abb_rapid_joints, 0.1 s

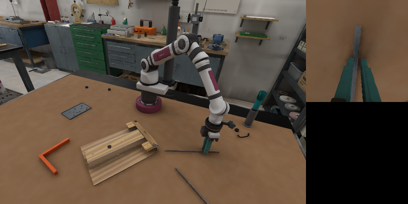R joints -59 51 88 -12 47 114, 233 394 20, 0 0 -100, 92 39 0, 14. Camera 785 337 599, -78 -30 -55, -39 92 4
MoveAbsJ [-59.5,50.9,88.4,-12.1,46.6,114.4], vmax, fine, tool0;
g_MoveTo 13.6;

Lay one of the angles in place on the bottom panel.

MoveAbsJ [-59.5,51.5,88.3,-12.0,46.1,114.6], vmax, fine, tool0;
